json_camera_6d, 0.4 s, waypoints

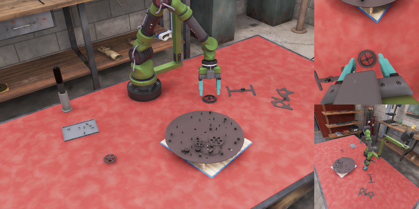R 243 -57 1531, 6 93 36, -100 5 4, 68. Camera 917, -6 -80 -59
{"arm": {"position": [0.243, -0.057, 1.531], "rotation": [-0.015, 0.364, -0.931, -0.998, 0.050, 0.035], "gripper": 0.068}}

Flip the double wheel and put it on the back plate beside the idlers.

{"arm": {"position": [0.243, -0.057, 1.531], "rotation": [-0.014, 0.365, -0.931, -0.998, 0.052, 0.036], "gripper": 0.052}}
